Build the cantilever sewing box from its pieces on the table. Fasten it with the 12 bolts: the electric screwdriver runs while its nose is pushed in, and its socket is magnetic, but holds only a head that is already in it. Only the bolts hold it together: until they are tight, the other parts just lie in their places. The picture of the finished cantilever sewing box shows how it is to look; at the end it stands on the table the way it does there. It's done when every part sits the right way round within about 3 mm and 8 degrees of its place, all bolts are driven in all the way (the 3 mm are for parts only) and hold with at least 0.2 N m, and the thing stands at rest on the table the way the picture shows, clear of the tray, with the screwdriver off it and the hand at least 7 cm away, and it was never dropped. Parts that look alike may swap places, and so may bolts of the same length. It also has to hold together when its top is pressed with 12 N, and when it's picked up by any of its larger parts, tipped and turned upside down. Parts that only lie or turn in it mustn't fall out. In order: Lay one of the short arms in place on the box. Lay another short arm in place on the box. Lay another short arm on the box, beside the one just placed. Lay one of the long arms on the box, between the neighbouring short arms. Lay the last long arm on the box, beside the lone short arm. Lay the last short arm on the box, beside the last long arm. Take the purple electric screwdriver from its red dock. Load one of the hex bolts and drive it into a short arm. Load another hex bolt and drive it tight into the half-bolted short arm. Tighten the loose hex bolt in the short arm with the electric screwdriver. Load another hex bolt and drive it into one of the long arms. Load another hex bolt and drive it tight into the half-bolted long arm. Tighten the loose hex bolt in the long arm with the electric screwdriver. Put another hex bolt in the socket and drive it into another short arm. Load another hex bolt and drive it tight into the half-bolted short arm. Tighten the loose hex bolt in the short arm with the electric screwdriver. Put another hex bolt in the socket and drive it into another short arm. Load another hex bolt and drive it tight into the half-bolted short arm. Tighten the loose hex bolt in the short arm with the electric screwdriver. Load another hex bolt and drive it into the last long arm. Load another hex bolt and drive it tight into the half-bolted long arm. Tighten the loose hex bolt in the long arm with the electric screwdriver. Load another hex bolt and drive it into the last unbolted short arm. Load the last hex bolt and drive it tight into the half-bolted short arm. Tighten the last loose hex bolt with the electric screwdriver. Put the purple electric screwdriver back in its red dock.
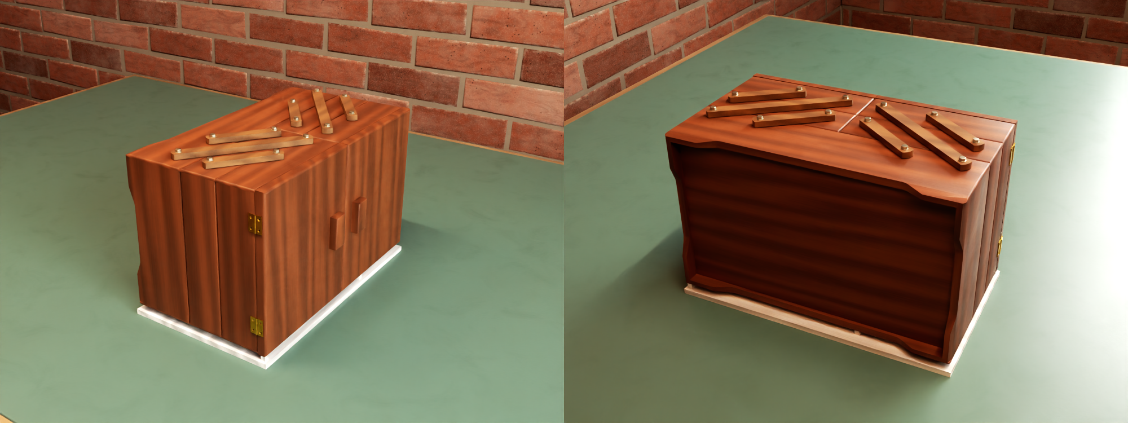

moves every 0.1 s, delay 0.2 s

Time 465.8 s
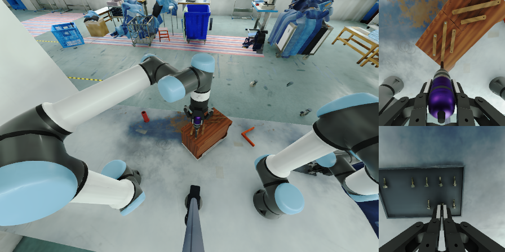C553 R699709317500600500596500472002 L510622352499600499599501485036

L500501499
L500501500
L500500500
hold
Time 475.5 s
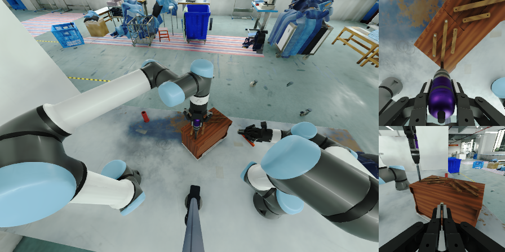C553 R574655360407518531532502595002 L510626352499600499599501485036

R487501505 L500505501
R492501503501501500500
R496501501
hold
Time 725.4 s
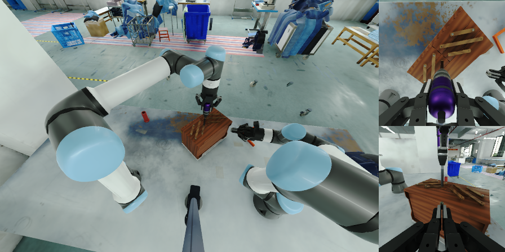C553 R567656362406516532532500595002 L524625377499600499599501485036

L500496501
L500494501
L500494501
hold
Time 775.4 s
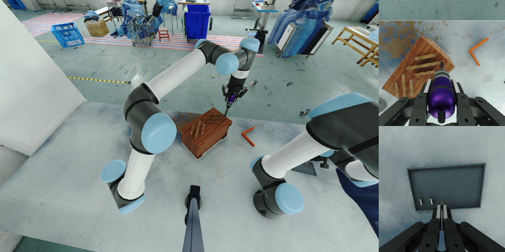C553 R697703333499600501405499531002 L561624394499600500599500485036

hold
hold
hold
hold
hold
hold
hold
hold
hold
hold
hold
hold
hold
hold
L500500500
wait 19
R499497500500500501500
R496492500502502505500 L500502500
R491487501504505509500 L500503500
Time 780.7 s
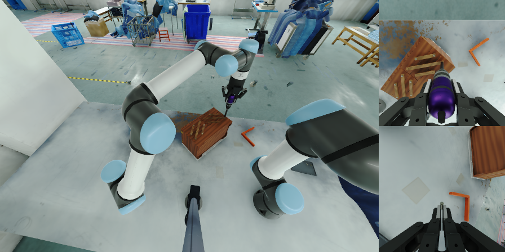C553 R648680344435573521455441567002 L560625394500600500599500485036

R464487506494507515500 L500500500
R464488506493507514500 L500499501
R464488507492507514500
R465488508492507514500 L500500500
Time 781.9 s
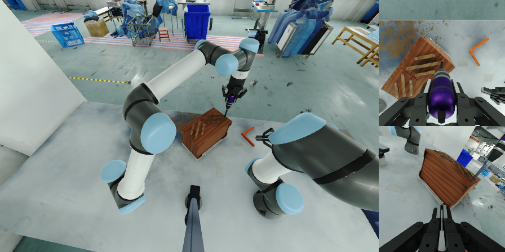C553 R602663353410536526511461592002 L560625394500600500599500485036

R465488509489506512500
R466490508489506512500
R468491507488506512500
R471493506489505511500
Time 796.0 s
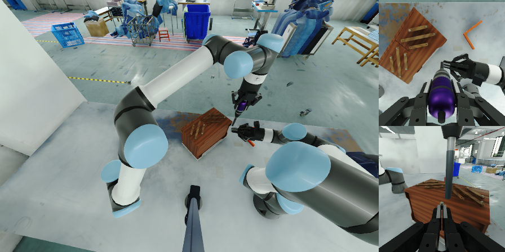C553 R567655362406515532532500595002 L565612366500600500599500485036

L499500495500486500500
L499500496500486500500
L499501497500487500500
L499502498500486500500
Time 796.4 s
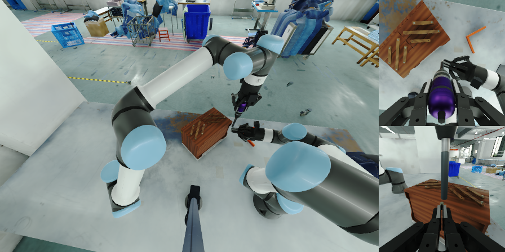C553 R567655362406515532532500595002 L564613364499600500600501503036

L500502499500486500500
L500500500500488500500
hold
L500499500500498500500
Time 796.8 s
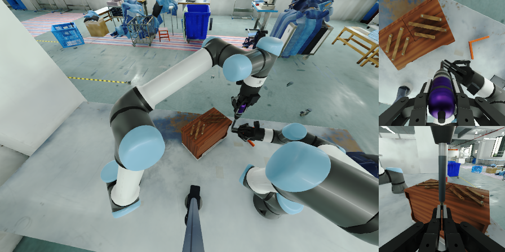C553 R567655362406515532532500595002 L564614363499600500597501523036

hold
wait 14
L500500500
L500501500
L500502500
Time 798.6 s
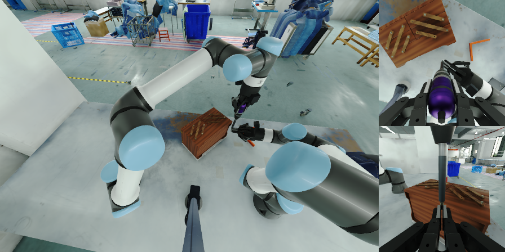C553 R567655362406515532532500595002 L564614363499600499596501527036

L500502500
L500501500
L500501500
L499501500
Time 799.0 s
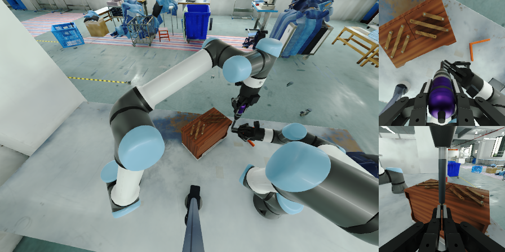C553 R567655362406515532532500595002 L564615363499600499596501527036

L499502500
R500499500
hold
hold
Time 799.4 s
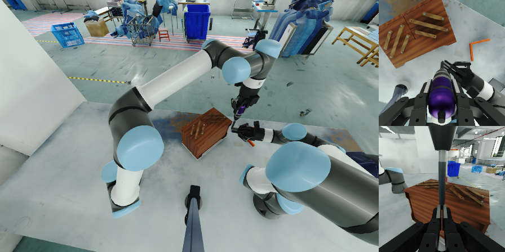C553 R567655362406515532532500595002 L564616363500600499596500527036

hold
L500501500
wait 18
R500500500500500500514
R500500500500500500506
hold
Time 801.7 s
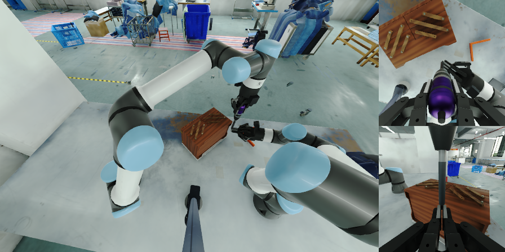C553 R567655362406516532532500595002 L564616363500600499596500527036

hold
hold
hold
hold
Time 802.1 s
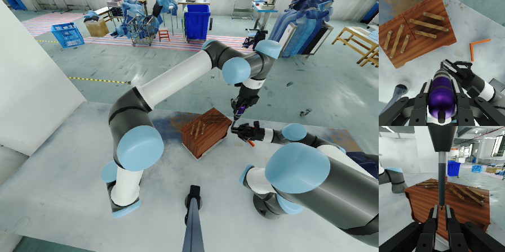C553 R567655362407516532532500595012 L564616363499600499596501527036

hold
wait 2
R502500499 L499498501
R509498497 L494495503500502500500
R517497495500500500503 L486492507500504500500
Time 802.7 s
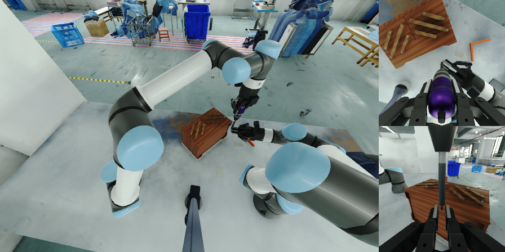C553 R567655362406516532532500595012 L564616363499600499596501527036

R524499493504498497503 L477495515500507500500
R528502491507497494494 L471499522500509500500
R531506492510496492500 L467501526500510500500
R533509493512495490500 L466501527501510500500
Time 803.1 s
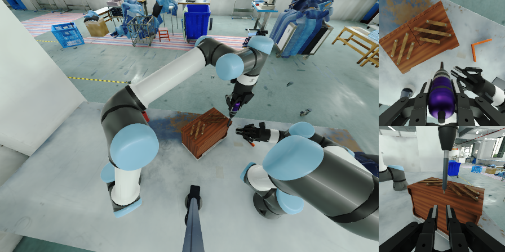C553 R575655360407517531531496595009 L556614368500600499598501519036

R534511493512494489500 L466502527501510500500
R534512493512494489500 L466502527500510500500
R535512492512494489500 L467502526500510501500
R537513491511493488500 L470502525501510501500
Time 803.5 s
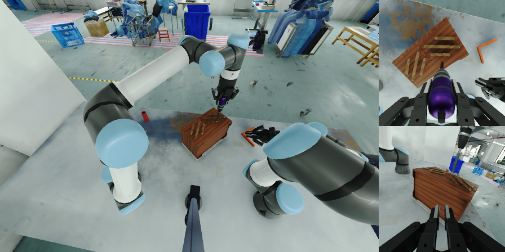C553 R589658356408525529523475594010 L542616380500600500600500504036

R538514492511493487500 L474502521501510500500
R537513493511494488500 L479502516500509500500
R537512494511493488500 L485503511500506501500
R536512495510493487500 L492504506
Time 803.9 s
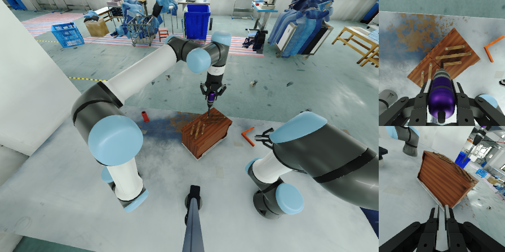C553 R605664353411536527509456590010 L529617390500600500599500489036

R536512495509493487500
R537512494509493487500 L499500501
R537513493509493487500
R536513493509493486500
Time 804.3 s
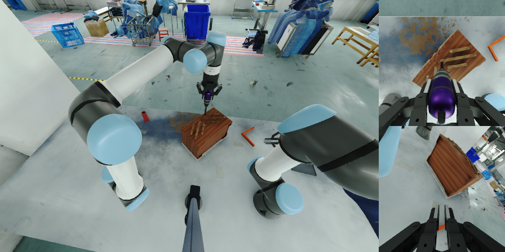C553 R621669350415547525492443582010 L526618392499600500599500485036

R536514493509492486500
R536514493508492486500
R536515492507492486500
R535515492507492486500
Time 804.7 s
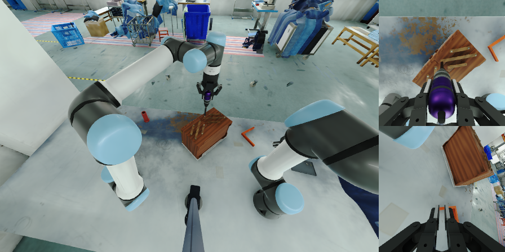C553 R636675347423560524472436571010 L526619392499600500599501485036

R536514492506492485500
R536512492506492485500
R537511492505491485500
R537511493504491485500
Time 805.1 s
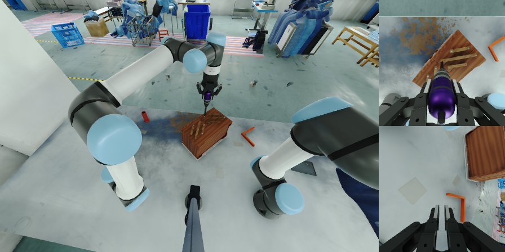C553 R652681343434572522451437561010 L526619392499600500599501485036

R537511493504491484500
R536512493503491485500
R537512492502491484500
R537513492502491484500
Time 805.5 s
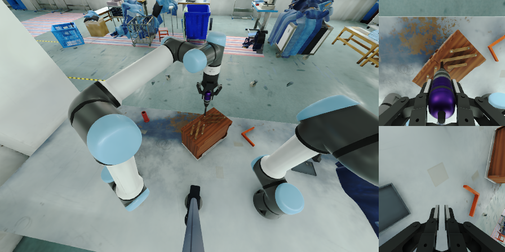C553 R667686340448583519432446549010 L526619392499600500599501485036

R538514493501490484500
R537514494500490485500
R535512495499491485500
R531511495498491484500
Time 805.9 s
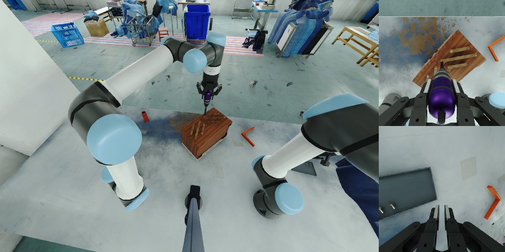C553 R681691337462591516417459538010 L526619392499600500599501485036

R527510495497491484500
R524510494496491485500
R520509495495491485500
R517508497494491486500
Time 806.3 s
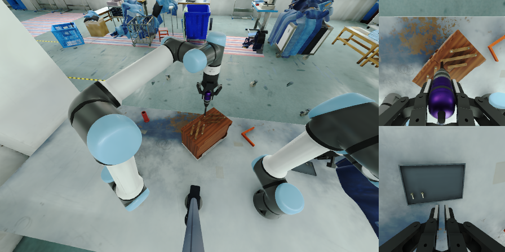C553 R695696335480598510406478526010 L526619392499600500599501485036

R512509498496494490500
R507509499498497494500
R503506500
L500499500
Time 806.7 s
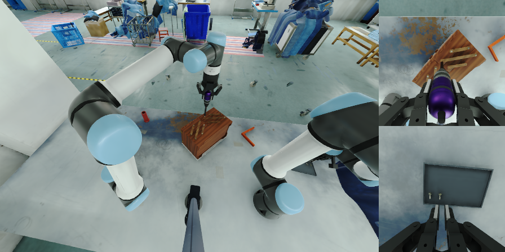C553 R702700333497600501401497516010 L526619392499600500599501485036

hold
hold
hold
hold
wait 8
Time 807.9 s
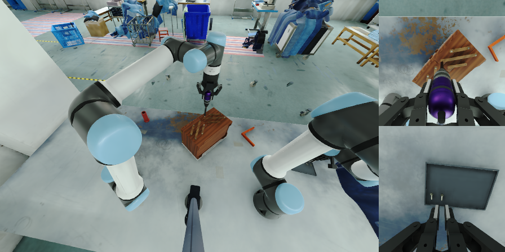C553 R703701333499600501401499515010 L526619392499600500599501485036

hold
hold
hold
hold
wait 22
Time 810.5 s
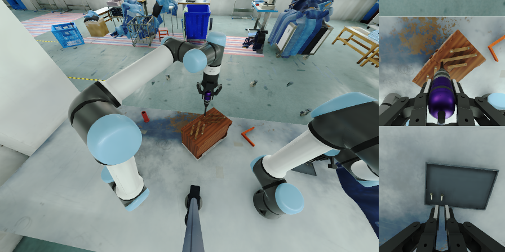C553 R703701333499600501401499515010 L526619392499600500599501485036

hold
hold
hold
hold
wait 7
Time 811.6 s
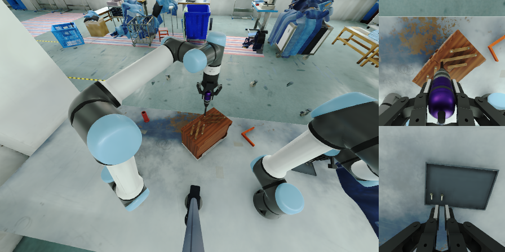C553 R703701333499600501401499515010 L526619392499600500599501485036

hold
hold
hold
hold
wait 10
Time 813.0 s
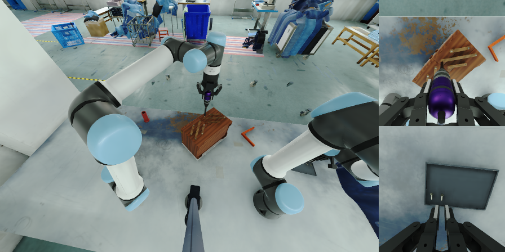C553 R703701333499600501401499515010 L526619392499600500599501485036

hold
hold
hold
hold
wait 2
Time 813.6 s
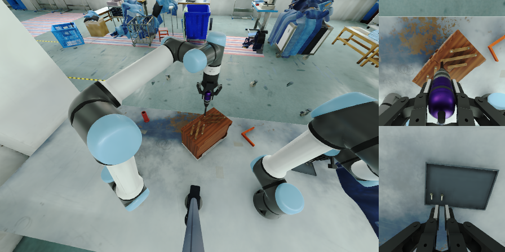C553 R703701333499600501401499515010 L526619392499600500599501485036

hold
hold
hold
hold
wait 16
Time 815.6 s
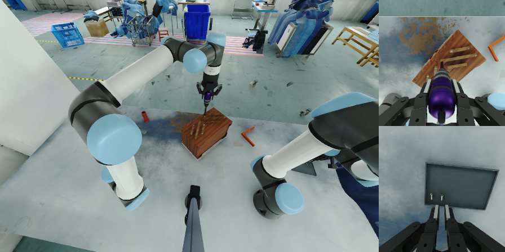C553 R703701333499600501401499515010 L526619392499600500599501485036

hold
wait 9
R500503499 L500501500
R501508498500502500500 L501505500
R501513497500504500500 L501507500
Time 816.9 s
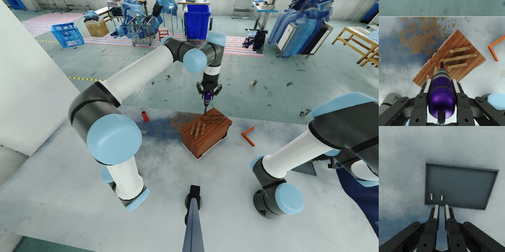C553 R703701333499600501401499515010 L526619392499600500599501485036

R500515498500504500500 L500507499
R499514499 L500504500
R500511499 L500501500
R500507499
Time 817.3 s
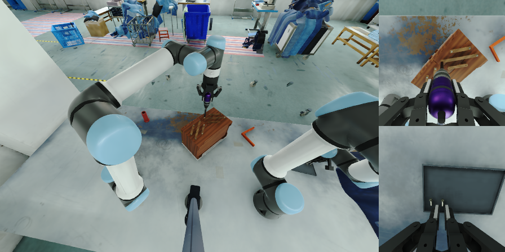C553 R703707332499600501402499519010 L526622392499600500599501485036

hold
hold
hold
hold
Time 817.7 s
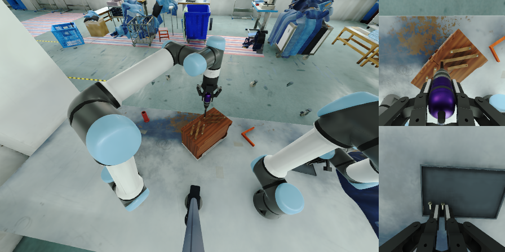C553 R703709332499600501402499519009 L526622392499600500599501485036

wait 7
R500502500500500500497
hold
R500502500500500500495 L500500500
L500501500
L500502500
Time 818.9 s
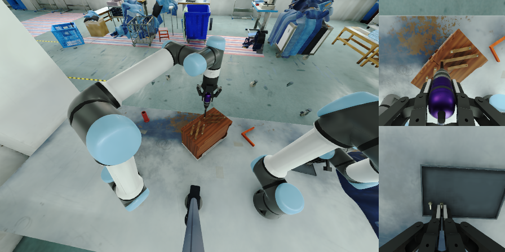C553 R703709332500600500402500520002 L526622392499600500599501485036

hold
L500501500
hold
R499501500
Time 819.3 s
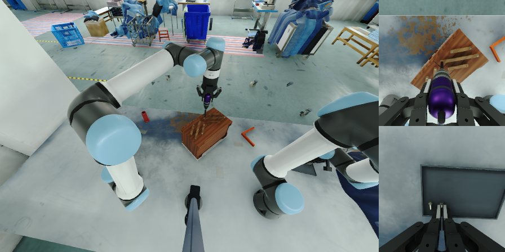C553 R703709332500600500402500520002 L526623392499600500599501485036

R499495500
R499489500
R500485500
R500486499
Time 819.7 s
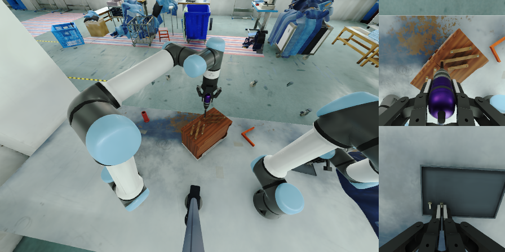C553 R703708332500600500402500519002 L526623392499600500599501485036

R500492499
hold
hold
hold
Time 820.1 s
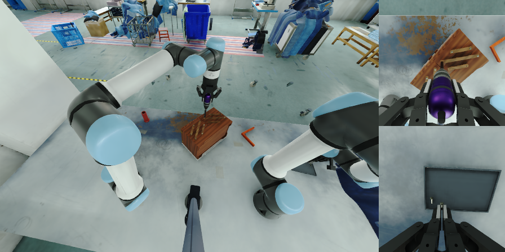C553 R703703331500600501402500520002 L526623392499600500599501485036

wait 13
L500500500
L499501500
L500501500
L500501500
L501501500
